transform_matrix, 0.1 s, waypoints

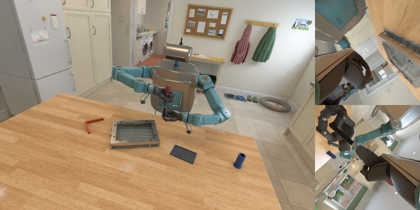R 568 70 1087, 55 84 -6, -84 55 -3, 0, tips 35 62 103, 19 35 71, 5 34 71. L 538 10 924, 50 -86 -14, 86 50 -1, 0, tips 18 -39 106, 19 -52 108, 7 -43 70. Base. Camera 1406 153 1501, -86 -18 -48, -26 96 10
right matrix: -0.005 -0.837 0.547 0.568 -0.066 0.546 0.835 0.070 -0.998 -0.032 -0.058 1.087; gripper: 0.000; thumb: 0.035 0.062 0.103; index: 0.019 0.035 0.071; middle: 0.005 0.034 0.071
left matrix: -0.077 0.864 0.498 0.538 0.115 0.504 -0.856 0.010 -0.990 -0.009 -0.138 0.924; gripper: 0.000; thumb: 0.018 -0.039 0.106; index: 0.019 -0.052 0.108; middle: 0.007 -0.043 0.070
base: 0.000 0.000 0.000

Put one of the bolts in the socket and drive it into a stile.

right matrix: -0.009 -0.837 0.547 0.568 -0.072 0.546 0.835 0.070 -0.997 -0.032 -0.065 1.087; thumb: 0.034 0.065 0.102; index: 0.021 0.046 0.055; middle: 0.005 0.044 0.057
left matrix: -0.069 0.864 0.499 0.537 0.117 0.504 -0.856 0.010 -0.991 0.000 -0.135 0.924; thumb: 0.018 -0.040 0.106; index: 0.019 -0.051 0.107
base: 0.000 0.000 0.001
